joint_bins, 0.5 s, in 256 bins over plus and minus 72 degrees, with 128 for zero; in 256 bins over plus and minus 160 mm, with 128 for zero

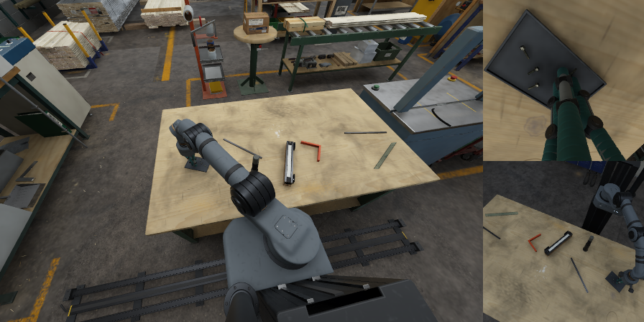R joints -35 5 83 43 -17 63 131, 614 347 16, -1 0 -100, -89 46 1, 9. Torso joints 804. Base. Camera 10 156 867, 55 -10 -83, -18 -98 0

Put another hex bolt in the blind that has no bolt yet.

127 131 109 149 131 122 124 17 128 128 128 128
